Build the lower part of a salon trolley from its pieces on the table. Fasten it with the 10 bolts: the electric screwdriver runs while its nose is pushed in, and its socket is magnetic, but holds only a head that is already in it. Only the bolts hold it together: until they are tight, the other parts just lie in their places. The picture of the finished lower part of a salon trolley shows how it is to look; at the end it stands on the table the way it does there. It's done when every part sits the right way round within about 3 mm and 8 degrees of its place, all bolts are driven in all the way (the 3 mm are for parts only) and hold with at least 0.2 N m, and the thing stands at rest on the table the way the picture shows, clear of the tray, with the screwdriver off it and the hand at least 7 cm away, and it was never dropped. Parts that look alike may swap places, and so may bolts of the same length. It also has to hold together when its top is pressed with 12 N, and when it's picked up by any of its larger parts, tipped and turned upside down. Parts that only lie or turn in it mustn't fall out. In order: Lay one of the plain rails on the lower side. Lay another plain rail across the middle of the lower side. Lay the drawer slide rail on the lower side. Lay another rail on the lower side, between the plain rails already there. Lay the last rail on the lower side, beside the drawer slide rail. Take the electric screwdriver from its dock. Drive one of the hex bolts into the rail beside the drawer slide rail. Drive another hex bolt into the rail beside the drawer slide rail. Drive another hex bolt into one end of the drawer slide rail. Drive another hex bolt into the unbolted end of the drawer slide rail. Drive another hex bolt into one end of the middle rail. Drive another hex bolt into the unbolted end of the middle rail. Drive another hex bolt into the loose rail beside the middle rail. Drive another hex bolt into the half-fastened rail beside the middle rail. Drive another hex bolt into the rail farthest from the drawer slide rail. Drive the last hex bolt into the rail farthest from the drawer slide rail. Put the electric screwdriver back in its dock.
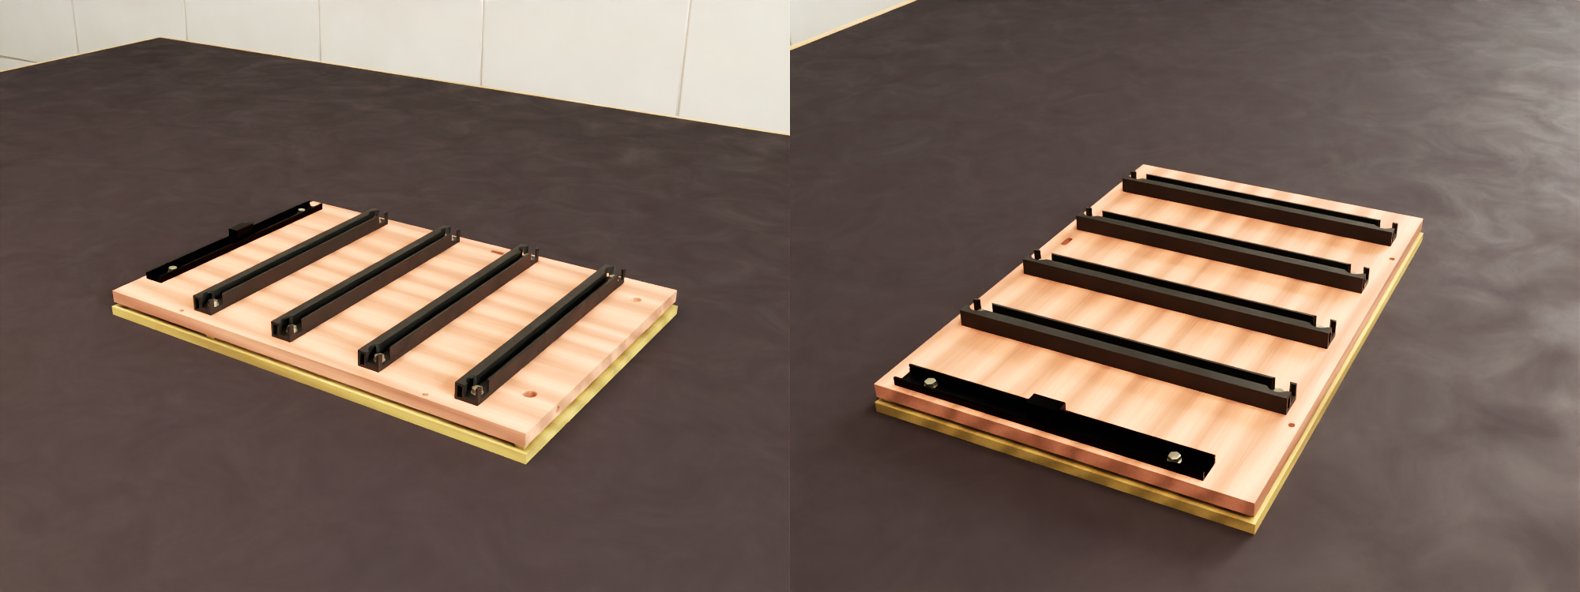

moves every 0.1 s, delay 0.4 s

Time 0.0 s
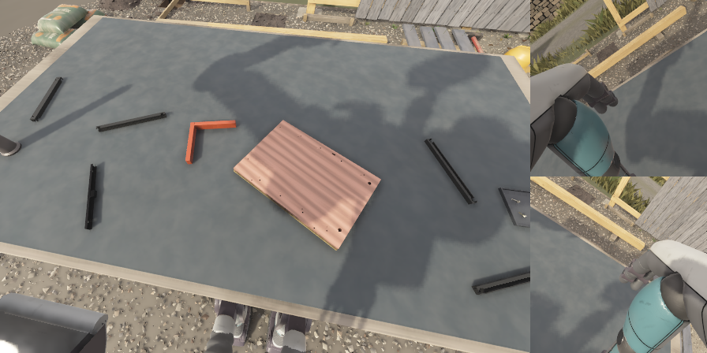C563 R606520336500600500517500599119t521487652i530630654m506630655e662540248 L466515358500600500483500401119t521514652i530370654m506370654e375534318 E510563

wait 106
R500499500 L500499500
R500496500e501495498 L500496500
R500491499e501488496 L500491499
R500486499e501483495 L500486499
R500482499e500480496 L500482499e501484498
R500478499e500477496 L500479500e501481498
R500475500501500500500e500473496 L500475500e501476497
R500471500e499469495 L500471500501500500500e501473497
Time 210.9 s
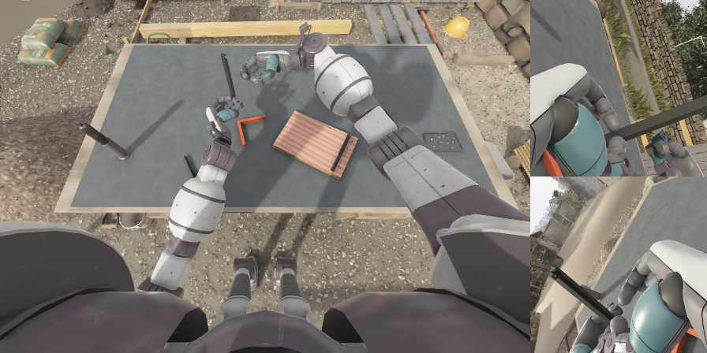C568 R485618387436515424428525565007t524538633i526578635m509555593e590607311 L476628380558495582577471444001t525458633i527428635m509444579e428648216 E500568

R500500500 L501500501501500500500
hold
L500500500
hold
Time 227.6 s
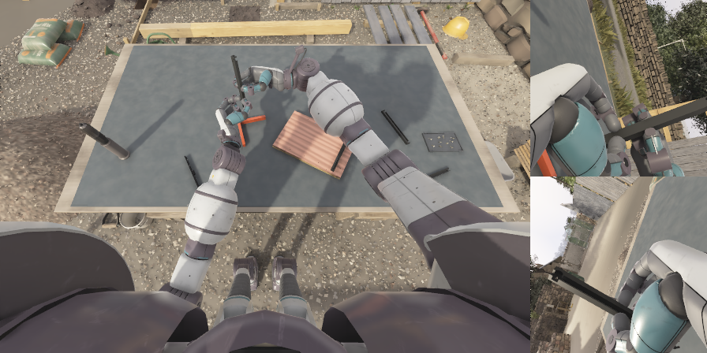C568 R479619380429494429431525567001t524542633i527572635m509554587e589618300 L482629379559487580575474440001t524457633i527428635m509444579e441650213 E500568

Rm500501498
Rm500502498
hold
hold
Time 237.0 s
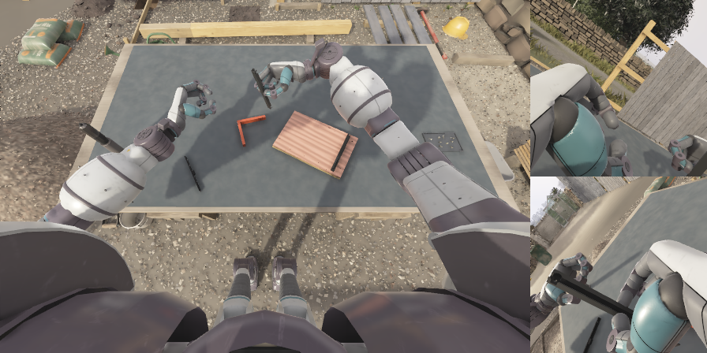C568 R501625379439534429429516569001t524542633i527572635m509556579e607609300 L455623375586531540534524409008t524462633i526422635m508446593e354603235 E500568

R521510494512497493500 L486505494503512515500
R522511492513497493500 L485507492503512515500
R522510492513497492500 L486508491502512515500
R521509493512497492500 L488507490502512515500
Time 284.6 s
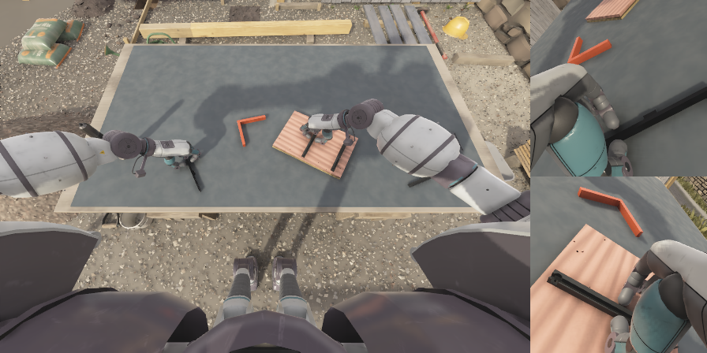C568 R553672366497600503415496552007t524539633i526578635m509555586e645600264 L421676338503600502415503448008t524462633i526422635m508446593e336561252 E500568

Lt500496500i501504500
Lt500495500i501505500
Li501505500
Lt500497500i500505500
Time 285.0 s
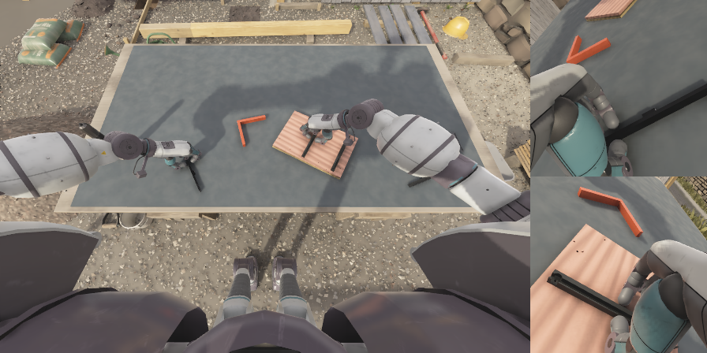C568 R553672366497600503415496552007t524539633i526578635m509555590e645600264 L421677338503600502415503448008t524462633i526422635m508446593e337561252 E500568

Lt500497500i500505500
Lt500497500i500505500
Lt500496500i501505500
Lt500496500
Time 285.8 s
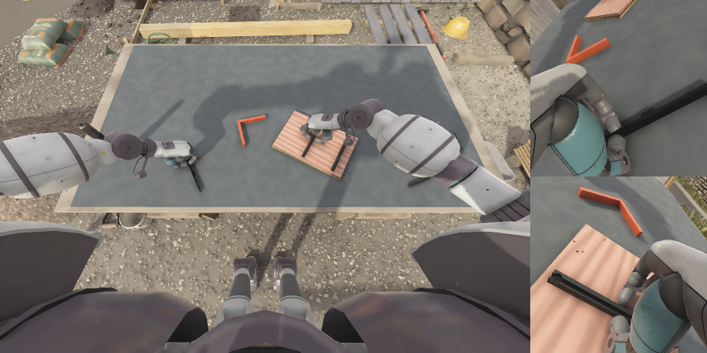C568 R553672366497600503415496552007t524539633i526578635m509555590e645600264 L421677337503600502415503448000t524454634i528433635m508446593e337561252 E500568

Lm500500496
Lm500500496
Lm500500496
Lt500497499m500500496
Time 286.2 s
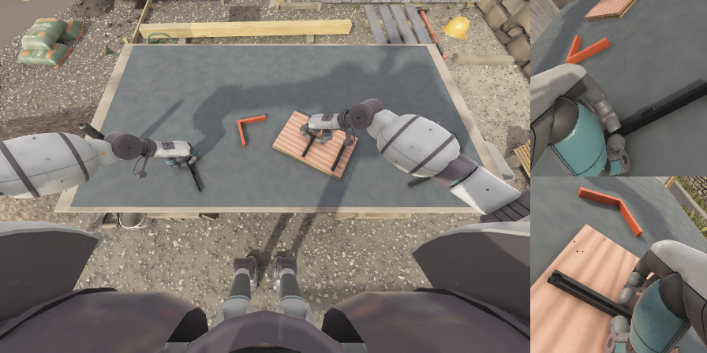C568 R553672366497600503415496552007t524539633i526578635m509555590e645600264 L421677337503600502415503448000t524454633i528433635m508446590e337561252 E500568

Lm500500496
Lm500500496
Li501503499m500500497
Lm500499497
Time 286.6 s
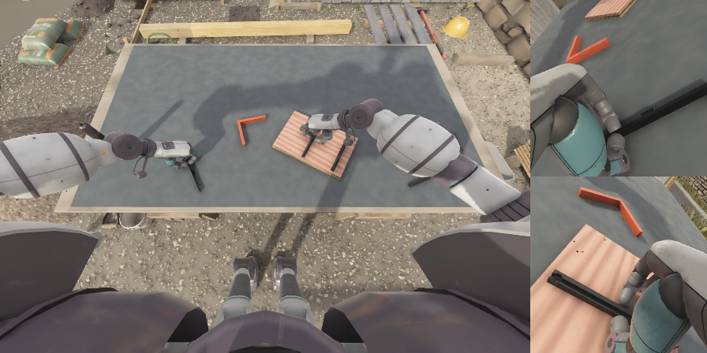C568 R553672366497600503415496552007t524539633i526578635m509555590e645600264 L421677337503600502415503448000t524454633i528433635m508446585e337561252 E500568

hold
Lm500498499
hold
hold
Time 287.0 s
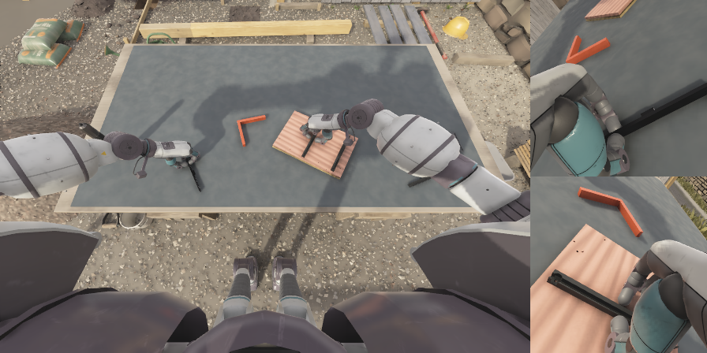C568 R553672366497600503415496552007t524539633i526578635m509555590e645600264 L421677337503600502415503448000t524454633i528433635m508446581e337561252 E500568

hold
hold
hold
Lt501497499
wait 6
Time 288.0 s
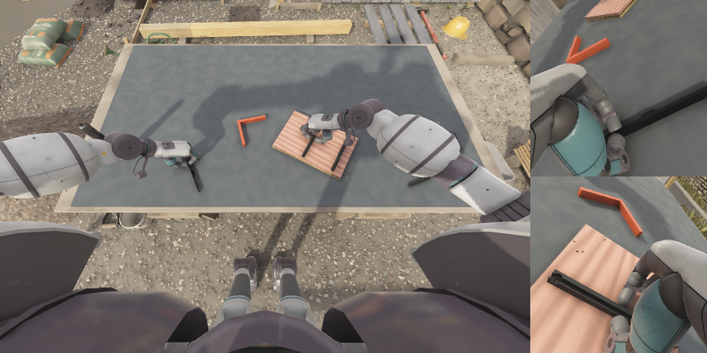C568 R553672366497600503415496552007t524539633i526578635m509555590e645600264 L421677337503600502415503448000t525454633i528433635m508444579e337561252 E500568

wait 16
R500499500 L500499500
R500497500 L500496500
R500494500m500500501 L500491500
R500490500m500500502 L500484500
R500485500i500501500 L502479501500501499500i500504498
R499482501m500500502 L507474504500501497500t501496498
R499480501500499501500 L515474508500502495500
R497477501500498503500 L526475512500504493500
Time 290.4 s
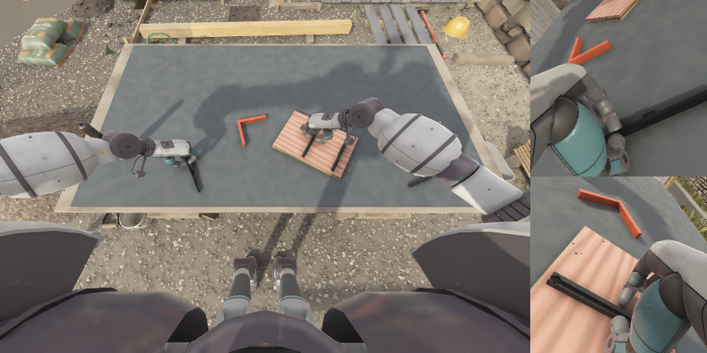C568 R553671366497600503415496552007t524539633i526578635m509555591e645599264 L421674337503600502415503448000t525454633i528433635m508444579e336560251 E500568

R496474502500498505500 L534475515500505491500
R494472503500497507500 L538475517500505489500
R493471504500496508500 L539475517500506488500
R492471503500495508500 L541477516500506488500
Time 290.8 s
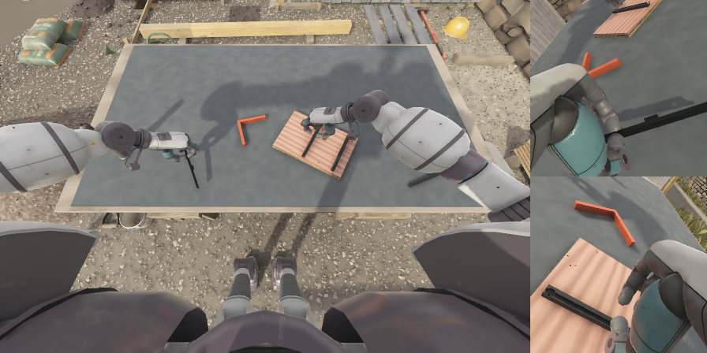C568 R552661366495600503414494551007t524539633i526579635m509554593e648596265 L427662341509600502413509451000t525454633i528434635m508444579e336558252 E500568

R492471503501495508500 L542478517501506487500
R492471502501495509500 L542479518501506487500
R492472502500495509500 L542481518501506487500
R493471503500495510500 L543483519501506487500
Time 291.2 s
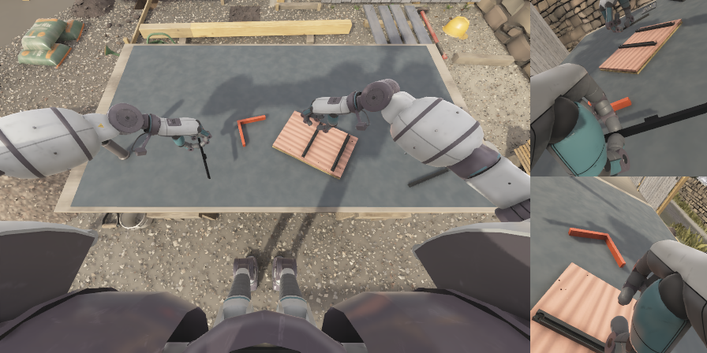C568 R549649367485599503412485546007t524539633i526579635m509554593e649594266 L445652347525597501412523459000t525454633i528434635m508444579e339564259 E500568

R493472504501495510500 L544485519500506487500
R493473504501495510500 L544486519500506487500
R492474504500495510500 L544487519501506487500
R491476504500495510500e493505507 L545489521501507487500
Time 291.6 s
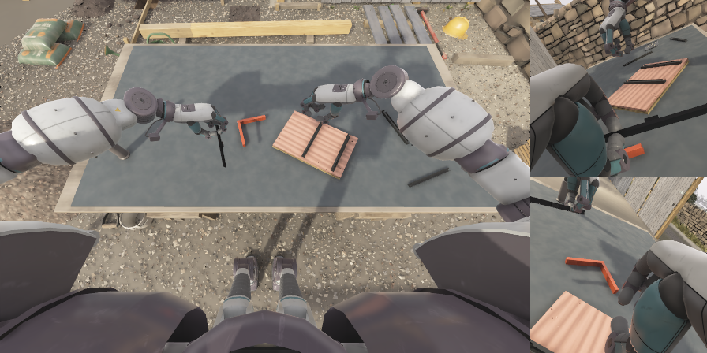C568 R545638368474596503412475540007t524539633i526579635m509554593e649593267 L461644354541591500414538466000t525454633i528434635m508444579e345572266 E500568

R490478504501495510500 L547490522501507487500
R490480503501494510500 L548493523501506487500
R491484503500495509500 L549495521501506487500
R491491503500496507500 L549494521501506486500
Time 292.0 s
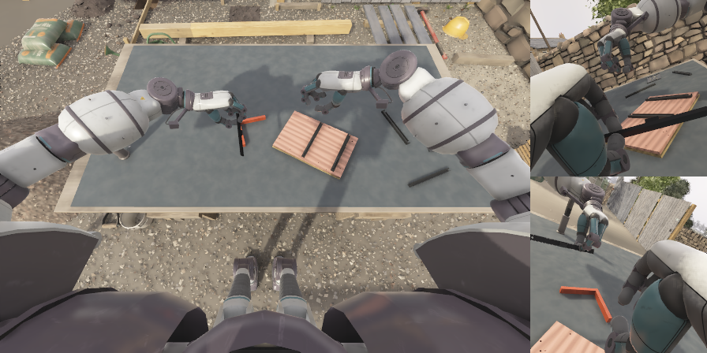C568 R541624370458591501414460532007t524539633i526579635m509554593e646595269 L483637364559581495421556476000t525454633i528434635m508444579e360589279 E500568

R489500502500497505500 L549495520501506486500
R488509501500499503500 L548498520500506487500
R488513500500500502500 L545501518500506488500
R490513500 L539502517501505489500
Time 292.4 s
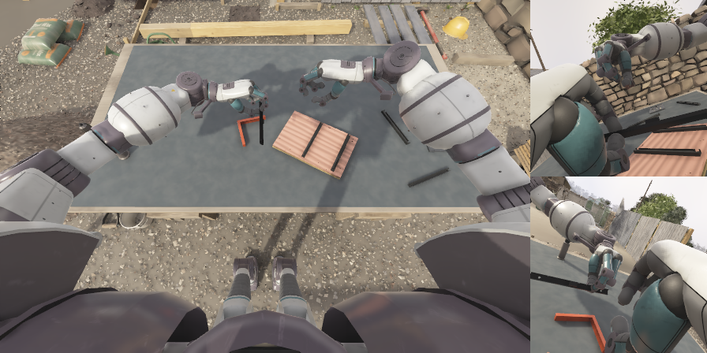C568 R537618371448585499417450526007t524539633i526579635m509554593e643598271 L502634372571569490430569483000t525454633i528434635m508444579e374599288 E500568

R492510500 L530503513501504492500
R495507500 L519502508501502495500
R497504500 L510500504500501497500
L503500501500500499500
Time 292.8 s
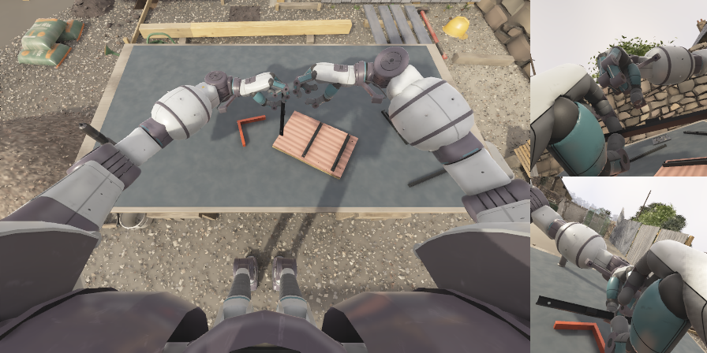C568 R531622371444583498419446525007t524539633i526579635m509554593e638603272 L524633381583553482445583490000t524454633i528434635m508444579e404611300 E500568

hold
hold
hold
hold
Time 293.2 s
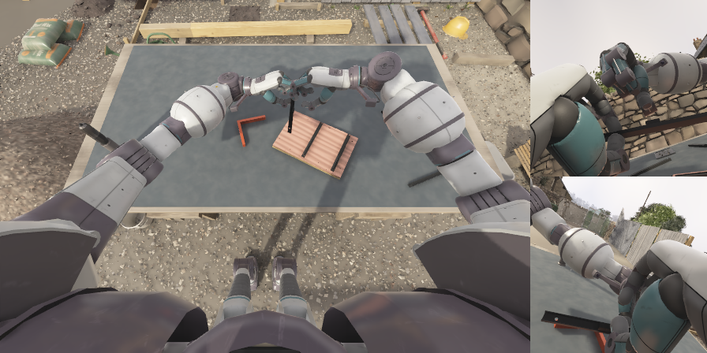C568 R530624371444583498419446525007t524539633i526579635m509554593e637604273 L529633383585548480450586492000t524454633i528434635m508444579e412613303 E500568

hold
hold
hold
hold
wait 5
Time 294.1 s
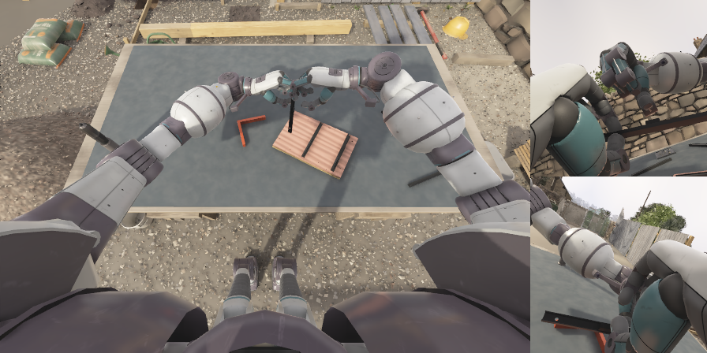C568 R530624371444583498419446525007t524539633i526579635m509554593e637604273 L529633383585549481449586492000t524454633i528434635m508444579e412613303 E500568

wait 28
Lt502496499
hold
hold
hold
hold
hold
hold
hold
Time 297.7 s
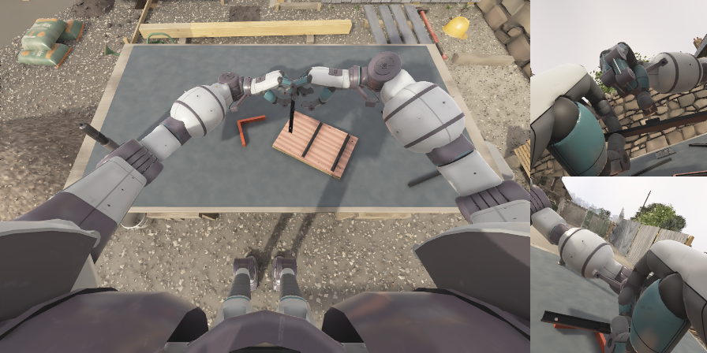C568 R530624371444583498419446525007t524539633i526579635m509554593e637604273 L529633383585549481449586492000t525453633i528434635m508444579e412613303 E500568

Li500503499
hold
hold
Lt501496498
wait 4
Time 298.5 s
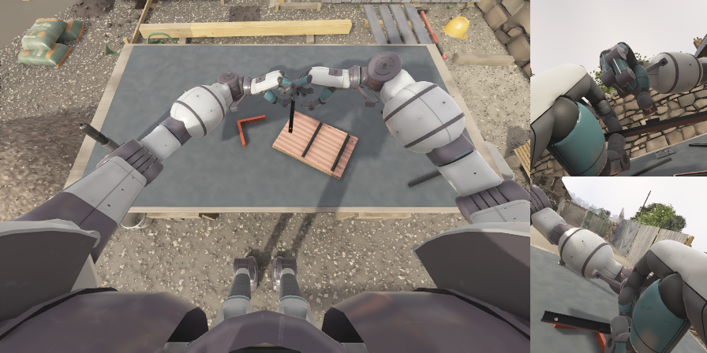C568 R530624371444583498419446525007t524539633i526579635m509554593e637604273 L529633383585549481449586492000t525454633i528434635m508444579e412613303 E500568

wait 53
L500500500498501501500
L500500500496502501500
L500500501493504502500
L500501502489505504500
L500500503488506505500
L500501502488505504500
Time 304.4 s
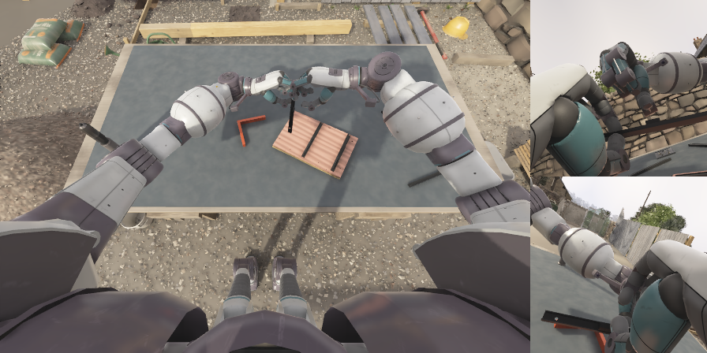C568 R530624371444583498419446525007t524539633i526579635m509554593e637604273 L529633383585549479449585491000t525453633i528434635m508444579e412612304 E500568

L500501501491504503500
L500501500495503502500
hold
L501500500
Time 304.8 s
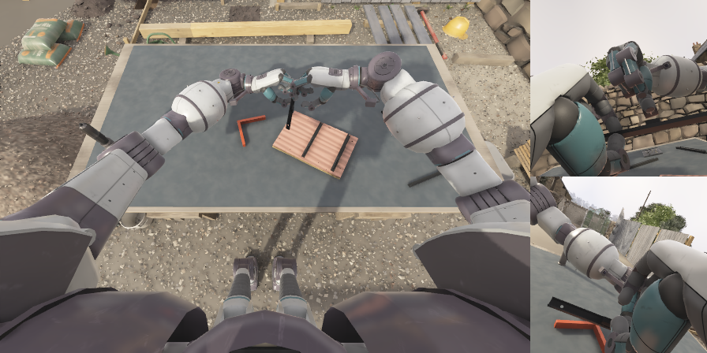C568 R530624371444583498419446525007t524539633i526579635m509554593e637604273 L529633383581549467444581484000t525453633i528434635m508444579e414609308 E500568

hold
hold
hold
hold
